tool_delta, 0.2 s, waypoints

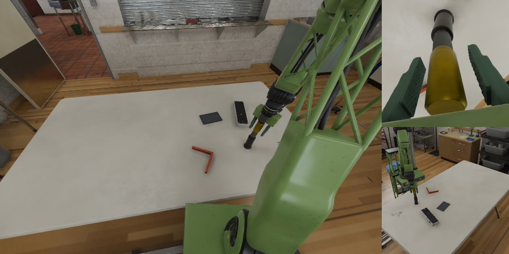R 353 589 505, -11 99 -3, 67 5 -74, 60. Base. Head 2 48. Camera 747, 0 74 67, 100 0 0

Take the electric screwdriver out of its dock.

R500500499500500500500
